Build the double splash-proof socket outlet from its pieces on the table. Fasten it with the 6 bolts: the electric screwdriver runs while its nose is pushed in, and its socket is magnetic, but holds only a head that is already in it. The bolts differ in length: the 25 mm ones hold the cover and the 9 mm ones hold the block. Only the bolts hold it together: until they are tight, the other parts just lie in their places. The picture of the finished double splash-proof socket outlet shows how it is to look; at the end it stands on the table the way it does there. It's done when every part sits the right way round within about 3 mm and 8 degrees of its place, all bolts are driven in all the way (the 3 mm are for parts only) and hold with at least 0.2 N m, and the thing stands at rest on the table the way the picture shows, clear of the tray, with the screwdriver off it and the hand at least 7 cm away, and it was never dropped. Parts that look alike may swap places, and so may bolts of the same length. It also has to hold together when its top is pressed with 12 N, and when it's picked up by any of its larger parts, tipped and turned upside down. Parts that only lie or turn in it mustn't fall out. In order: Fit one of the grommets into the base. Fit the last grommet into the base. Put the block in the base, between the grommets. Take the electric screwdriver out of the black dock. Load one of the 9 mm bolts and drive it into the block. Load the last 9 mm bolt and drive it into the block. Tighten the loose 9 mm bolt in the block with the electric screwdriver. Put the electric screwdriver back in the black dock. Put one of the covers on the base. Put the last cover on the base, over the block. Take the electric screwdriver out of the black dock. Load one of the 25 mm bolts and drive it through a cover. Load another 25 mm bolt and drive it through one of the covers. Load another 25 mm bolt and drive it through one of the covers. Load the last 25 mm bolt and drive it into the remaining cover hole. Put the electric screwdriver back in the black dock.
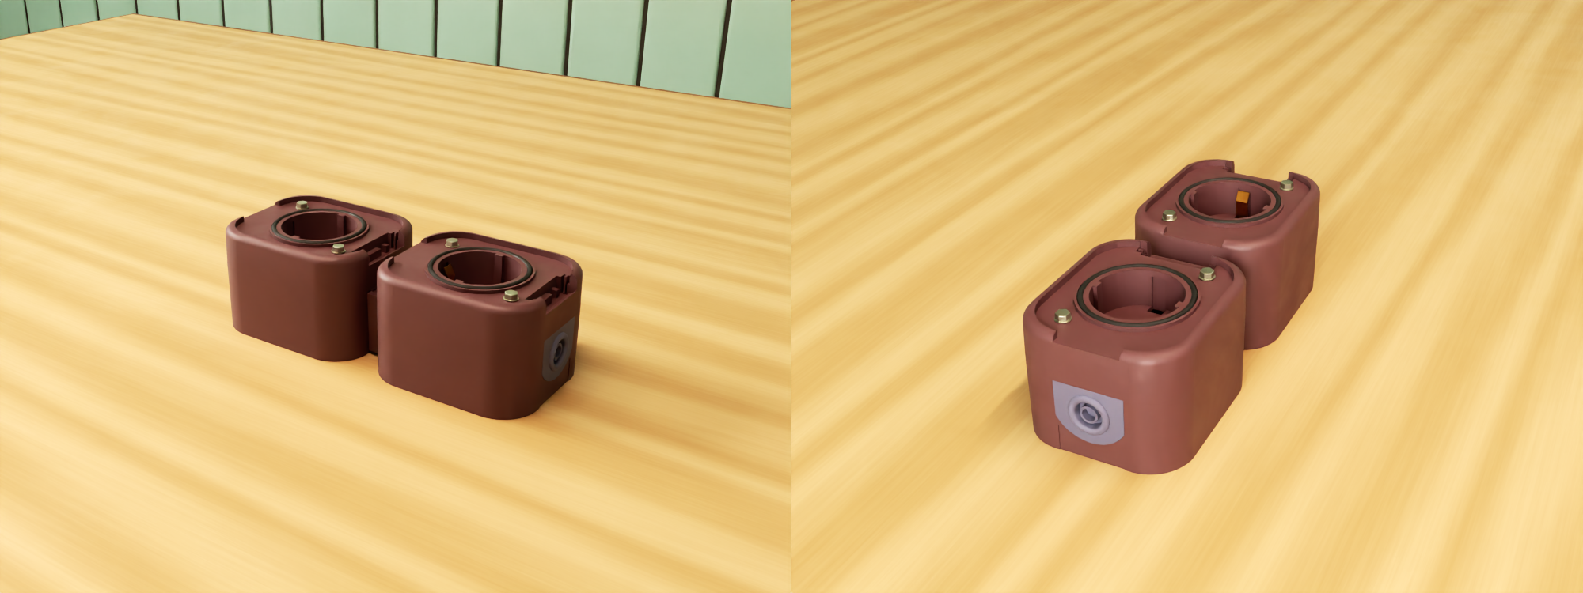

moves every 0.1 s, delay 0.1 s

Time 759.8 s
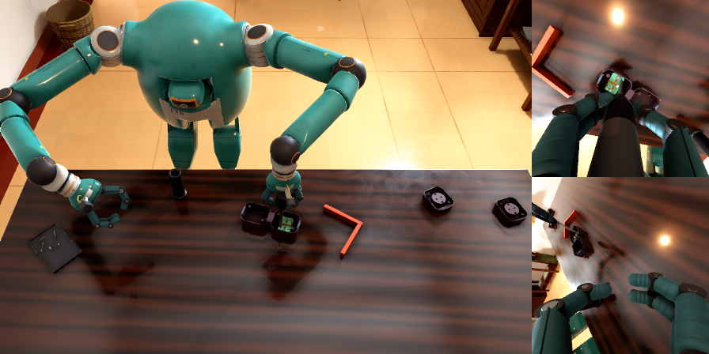C550 R401754432569572495440553440020t500481629i512518631m488518631e319712497 L511753442500600507402502482024t500522645i512483645m488479646e554685498

hold
hold
hold
hold
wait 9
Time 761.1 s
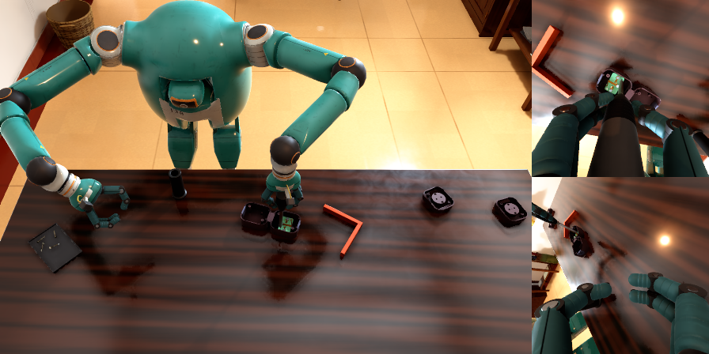C550 R401754432569572495440553440020t500481629i512518631m488518631e319712497 L511753442500600507402502482024t500522645i512483645m488479646e554685498

hold
hold
hold
hold
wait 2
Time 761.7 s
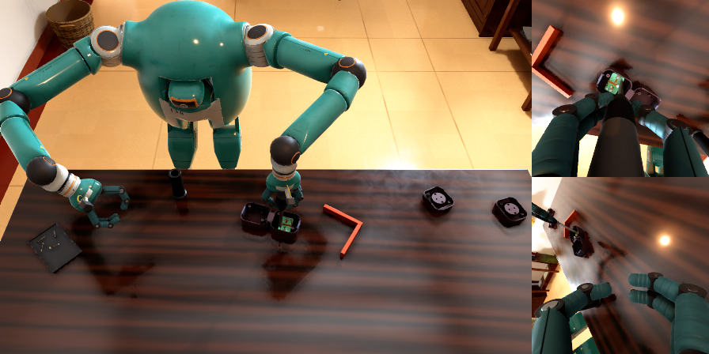C550 R401754432569572495440553440020t500481629i512518631m488518631e319712497 L511753442500600507402502482024t500522645i512483645m488479646e554685498

hold
hold
hold
hold
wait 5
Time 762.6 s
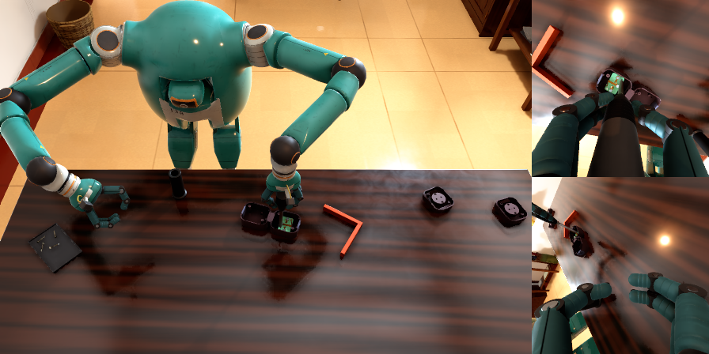C550 R401754432569572495440553440020t500481629i512518631m488518631e319712497 L511753442500600507402502482024t500522645i512483645m488479646e554685498

hold
hold
hold
hold
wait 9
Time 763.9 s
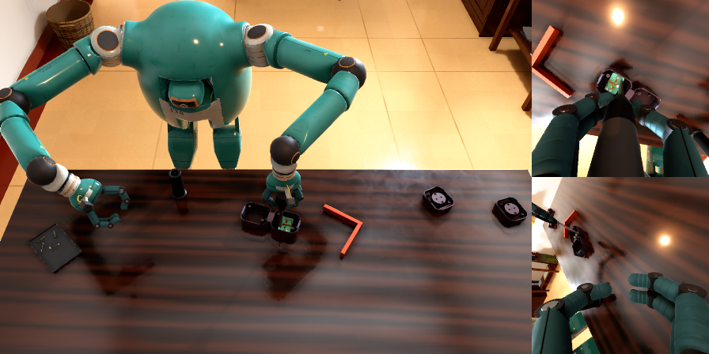C550 R401754432569572495440553440020t500481629i512518631m488518631e319712497 L511753442500600507402502482024t500522645i512483645m488479646e554685498

hold
hold
hold
Li500512496
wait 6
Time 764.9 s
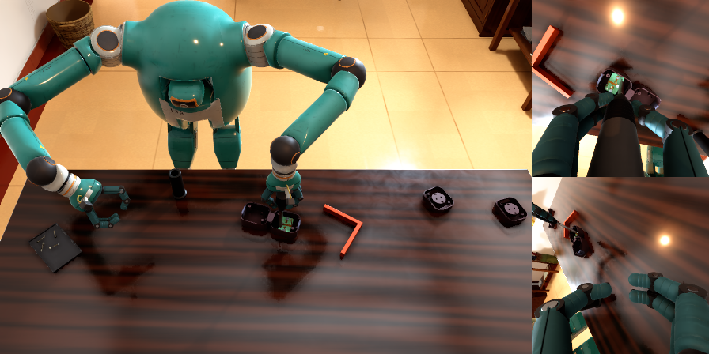C550 R401754432569572495440553440020t500481629i512518631m488518631e319712497 L511753442500600507402502482024t500522645i512483645m488479646e554685498

hold
hold
hold
hold
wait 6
